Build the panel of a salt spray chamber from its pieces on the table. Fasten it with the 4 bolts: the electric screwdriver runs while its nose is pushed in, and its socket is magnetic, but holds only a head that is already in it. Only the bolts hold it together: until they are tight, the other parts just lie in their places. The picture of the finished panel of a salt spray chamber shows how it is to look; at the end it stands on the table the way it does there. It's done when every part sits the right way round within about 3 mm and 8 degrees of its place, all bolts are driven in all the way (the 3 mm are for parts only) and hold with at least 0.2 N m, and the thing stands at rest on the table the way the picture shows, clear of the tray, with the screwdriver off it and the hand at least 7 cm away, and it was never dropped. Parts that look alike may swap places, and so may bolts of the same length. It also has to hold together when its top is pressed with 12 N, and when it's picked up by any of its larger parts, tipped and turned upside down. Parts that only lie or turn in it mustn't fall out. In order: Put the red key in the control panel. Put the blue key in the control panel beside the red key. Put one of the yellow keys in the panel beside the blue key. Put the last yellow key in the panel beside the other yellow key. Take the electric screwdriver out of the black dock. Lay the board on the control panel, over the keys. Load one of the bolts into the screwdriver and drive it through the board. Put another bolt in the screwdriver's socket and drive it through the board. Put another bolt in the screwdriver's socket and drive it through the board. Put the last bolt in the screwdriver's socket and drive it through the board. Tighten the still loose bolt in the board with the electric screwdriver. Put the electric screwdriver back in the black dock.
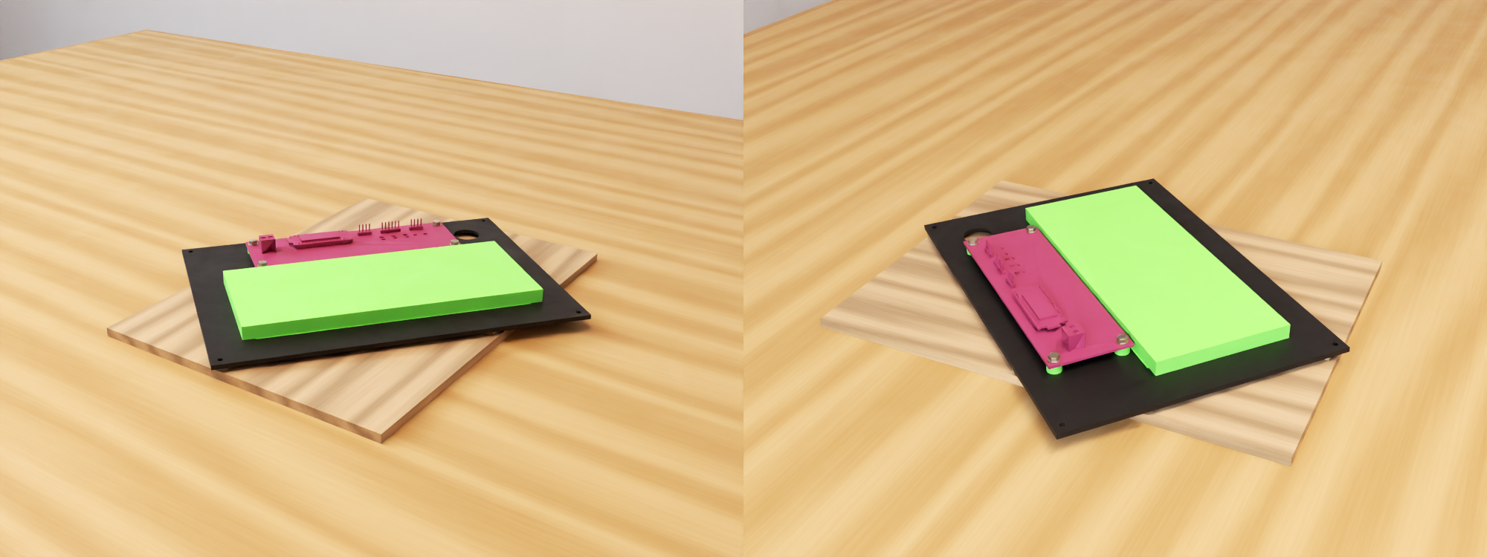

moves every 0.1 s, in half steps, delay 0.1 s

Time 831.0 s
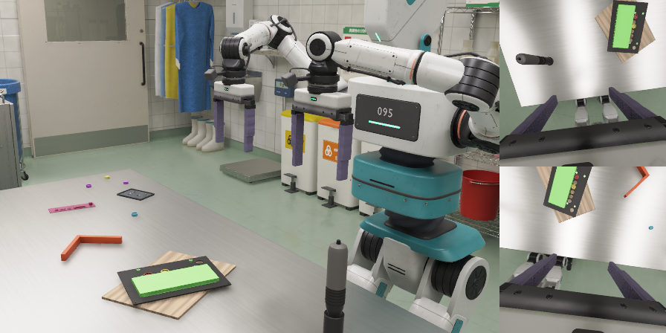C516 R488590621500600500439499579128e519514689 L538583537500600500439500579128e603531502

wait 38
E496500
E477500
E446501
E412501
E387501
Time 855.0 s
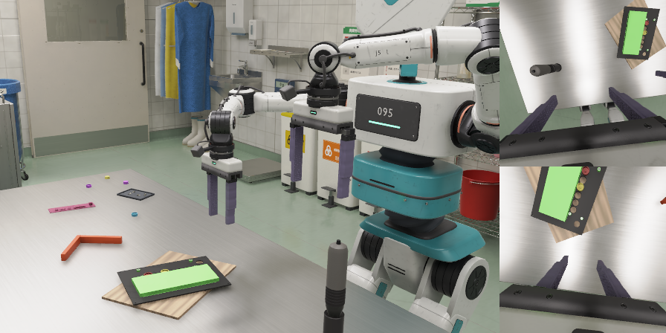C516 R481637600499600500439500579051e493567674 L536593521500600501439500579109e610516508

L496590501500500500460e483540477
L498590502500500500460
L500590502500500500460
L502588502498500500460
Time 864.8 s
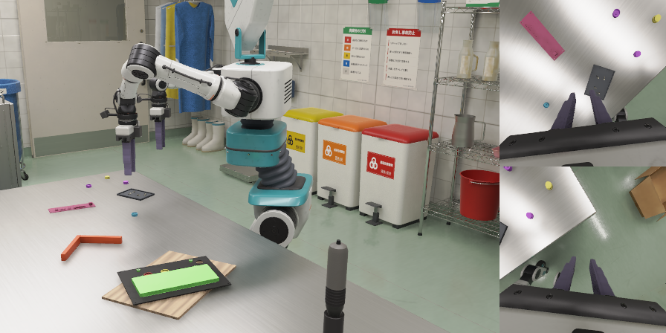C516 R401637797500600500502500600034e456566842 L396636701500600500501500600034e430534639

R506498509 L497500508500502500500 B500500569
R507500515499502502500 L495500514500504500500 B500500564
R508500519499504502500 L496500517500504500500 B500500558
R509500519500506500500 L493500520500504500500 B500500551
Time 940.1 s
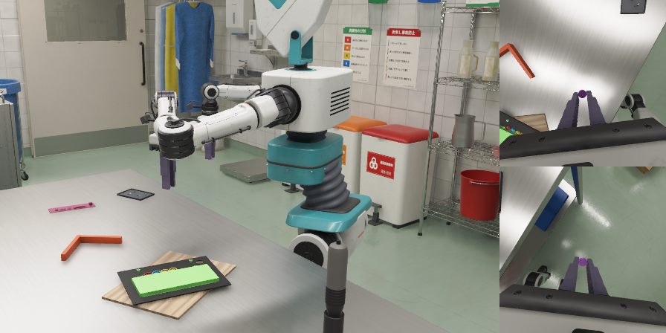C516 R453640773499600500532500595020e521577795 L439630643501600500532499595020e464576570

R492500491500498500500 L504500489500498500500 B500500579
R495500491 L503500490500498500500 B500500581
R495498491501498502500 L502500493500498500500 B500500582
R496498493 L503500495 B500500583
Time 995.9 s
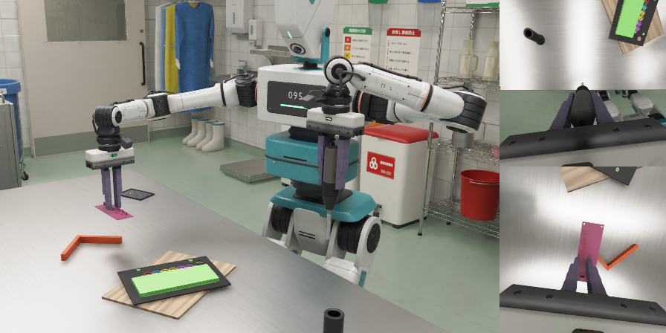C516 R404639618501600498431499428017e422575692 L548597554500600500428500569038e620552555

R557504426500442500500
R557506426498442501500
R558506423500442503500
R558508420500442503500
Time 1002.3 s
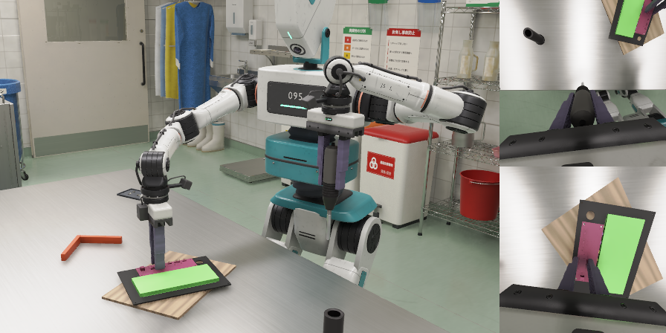C516 R443656567501600499543499410024e450581642 L548597554499600500428499569038e620552555

R500476500
R500468500
R502464499
R501470502
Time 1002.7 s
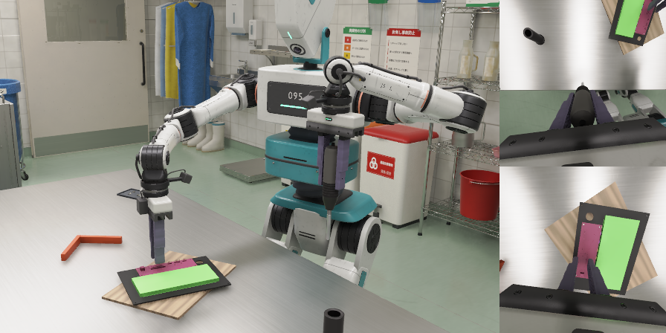C516 R443650566501600499543499410024e449578642 L548597554499600500428499569038e620552555

R498478501e493484500
hold
hold
R503500500
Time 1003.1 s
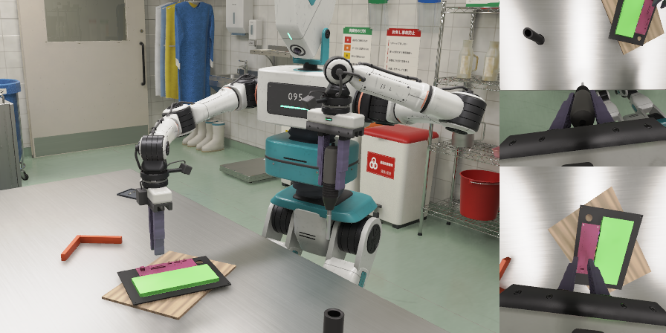C516 R443647567500600499543499410024e448576642 L548597554499600500428499569038e620553555

hold
hold
hold
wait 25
R500492500
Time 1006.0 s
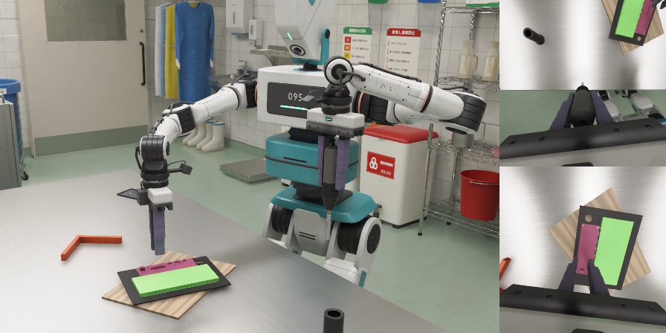C516 R443647567501600499543499410024e448576642 L548597554499600500428499569038e620553555

R498482501500500500486
R491470509500506500500
R481462521500516500500
R472468530500530500500
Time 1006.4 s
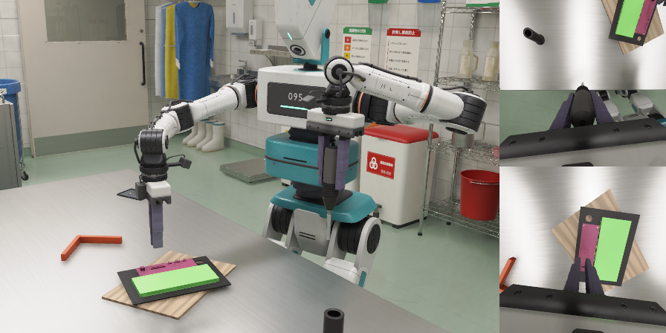C516 R441641569500600499538499407010e445574644 L548597554499600500428499569038e620553555

R470486537500546500500
R468498538500554500500
R467500539502556499500
R468498538502558499500
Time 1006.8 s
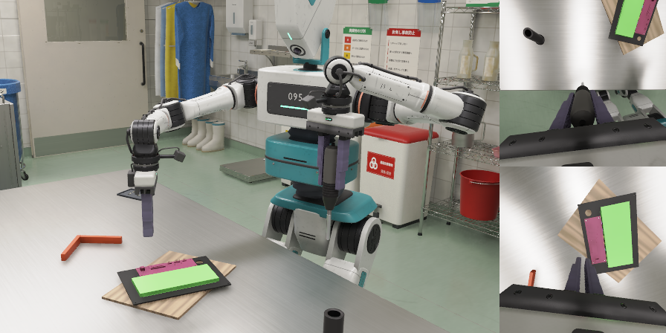C516 R434639577500600499500499400010e438575652 L548597554499600500428499569038e620553555

R468498538500558500500e474500536
R468498538500558500500
R466500538500558500500
R466500538502556499500
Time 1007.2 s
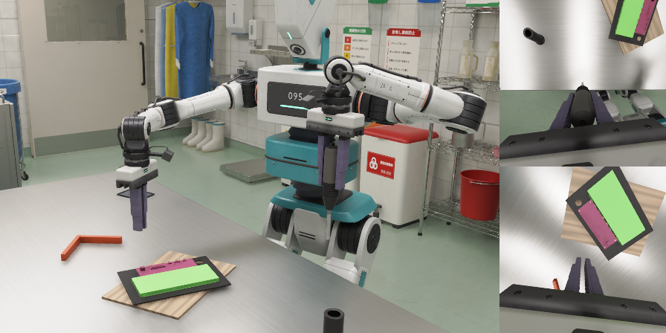C516 R426638585500600499456499410010e433575661 L548597554499600500428500569038e620553555

R466498538502556499500
R466498538500558500500
R466498538500558500500
R467496536500558500500
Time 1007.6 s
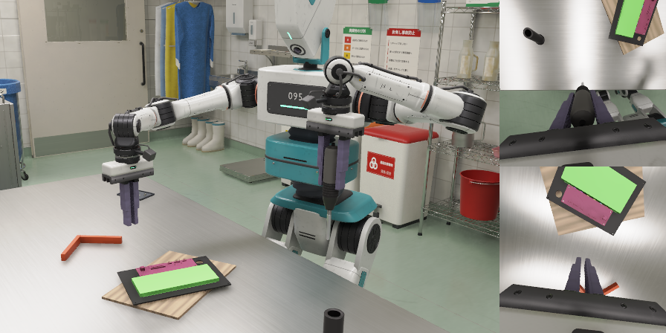C516 R418638594500600499422499438010e429577668 L548597554499600500428499569038e620553555

R467496536500556500500e486496532
R467496536500556500500
R468496538500558500500
R467498539502558499500
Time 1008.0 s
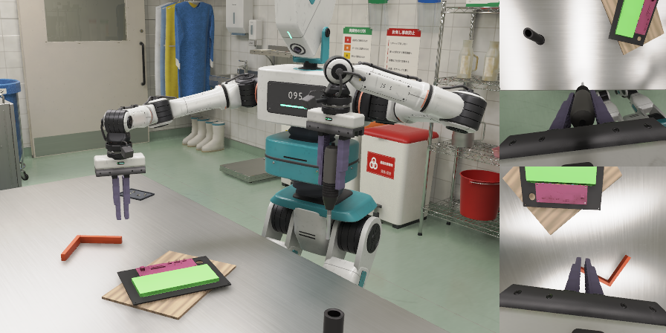C516 R411637602499600499403499478010e426577676 L548597554499600500428500569038e620552555

R467500539502556499500
R467500539500556500500
R466500538500558500500
R466498538500558500500
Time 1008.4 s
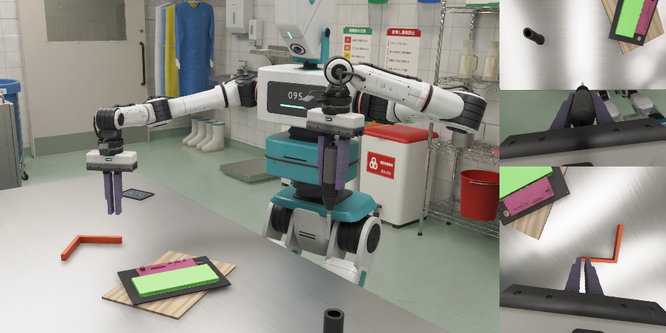C516 R403637611500600499402500522010e424577683 L548597554499600500428499569038e620552555

R468498538500556500500e492494530
R467498539500550500500
R464498539500538500500
R469500535500522500500
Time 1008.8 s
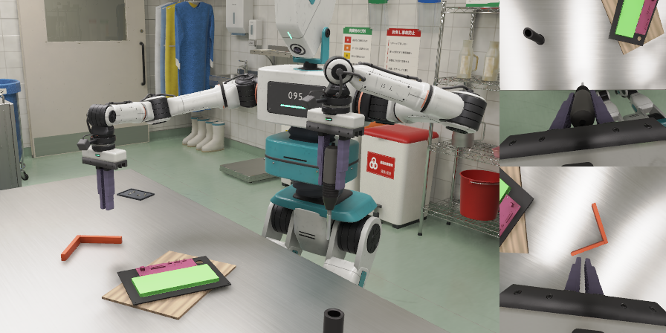C516 R396637619500600500417500556010e423576689 L548597554499600500428499569038e620552555

R477500527500510500500
R486500515
R495500506
hold
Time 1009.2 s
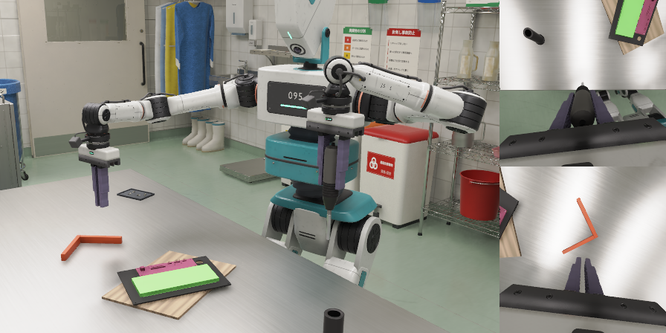C516 R392637623500600500420500560010e423576692 L548597554499600500428499569038e620552555

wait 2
B500500499
R498500507 L494498502 B500500492
R492500523500504500500 L482496503500504500500 B500500479
R486500545500508500500 L466496505500508500500 B500500464
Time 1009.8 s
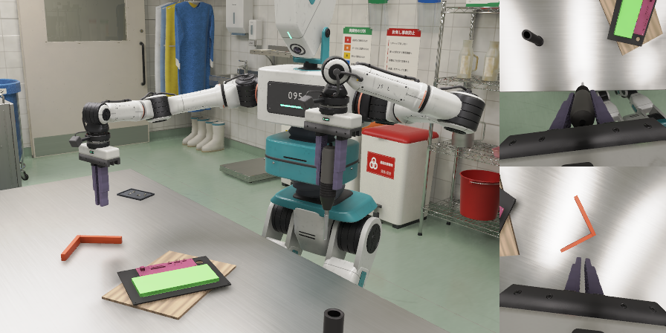C516 R391636630499600500422499563010e423576698 L543597555499600500431499572038e615552553

R485500562500510500500 L456496506500510500500 B500500452
R488500564499510498500 L455496509499512498500 B500500442
R493500558499510499500 L461498511499510501500 B500500435
R497500548500508500500 L469498511499508501500 B500500430
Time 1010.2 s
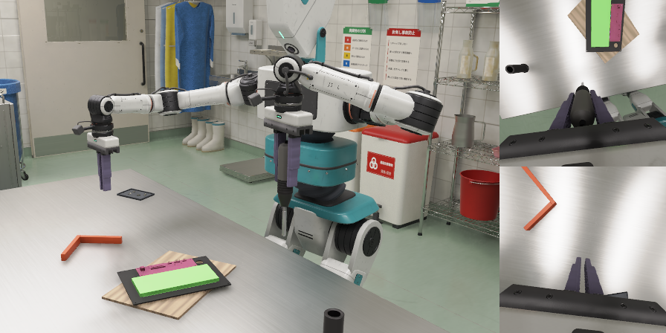C516 R385637672499600500440500580010e431575731 L514597562500600500451500587038e584552544

R502500534501506499500 L479496508500506500500 B500500428
R502500520 L488496506 B500500429
R501500506 B500500433
R499498490 L507496497 B500500440
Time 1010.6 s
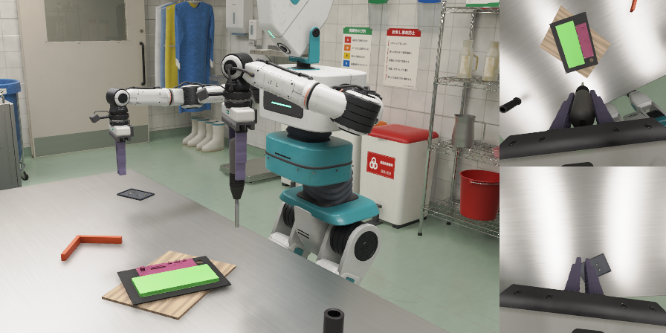C516 R390637714500600500462500592010e449575760 L487597575500600501474500597038e551551541

R495498476500496500500 L515496490499496502500 B500500449
R490500463500492500500 L523498482499492502500 B500500461
R485500451502492501500 L528498478502492501500 B500500474
R482500440502490501500 L535498474502490501500 B500500487
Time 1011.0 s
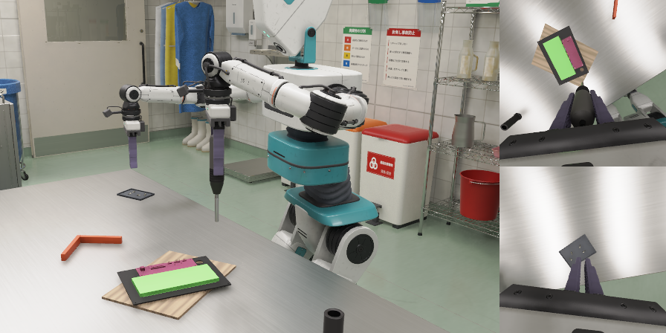C516 R393637727500600500469500595010e457576767 L480597581500600500482499598038e540552541

R482498439500488500500e471498455 L537496472500490500500
R487498447500490500500 L531496476500490500500e537500489
R490498466 L521496485
R494500483499498502500 L511496494501498498500
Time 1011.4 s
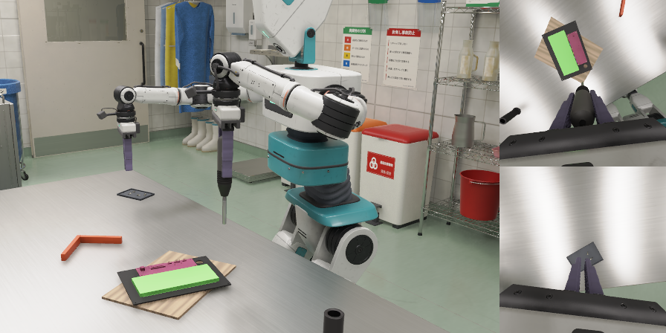C516 R390636717500600500464500593010e452575759 L486597576499600501476499597038e547553538

L505498498499498497500
R499502497500498500500
hold
hold
